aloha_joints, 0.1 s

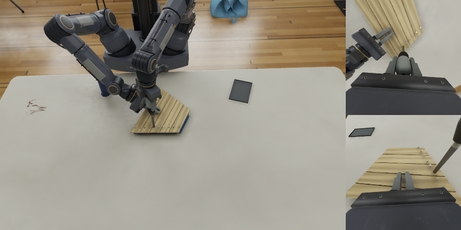R joints 6 60 19 107 88 17 17, 473 68 48, 21 79 -57, 97 -25 0, 10. L joints -20 48 1 68 -20 72 -27, 562 57 190, 0 0 -100, 82 58 0, 33. Torso joints 478. Base. Camera 1290 173 1011, -63 -2 -77, 1 100 -4
[-0.346, 0.844, 0.012, 1.183, -0.348, 1.256, -0.470, 0.30, 0.111, 1.040, 0.324, 1.863, 1.541, 0.301, 0.305, 0.09, 0.478, 0.000, 0.000, 0.000]

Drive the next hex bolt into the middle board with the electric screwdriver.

[-0.342, 0.846, 0.011, 1.198, -0.350, 1.237, -0.468, 0.21, 0.109, 1.039, 0.323, 1.862, 1.538, 0.301, 0.310, 0.09, 0.477, 0.000, 0.000, 0.000]
